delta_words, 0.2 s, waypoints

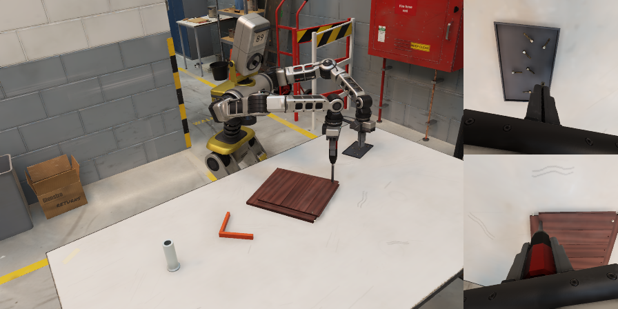R 335 800 1395, 0 100 0, -34 0 -94, 32. L 534 933 1664, -4 99 -13, 64 -8 -76, 2. Base. Camera 982, -5 49 87, 99 11 0

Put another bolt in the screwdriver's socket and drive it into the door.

R down 4 tipaway 0 close 32 L left 15 up 12 near 12 tipnear 7 cw 14 close 2
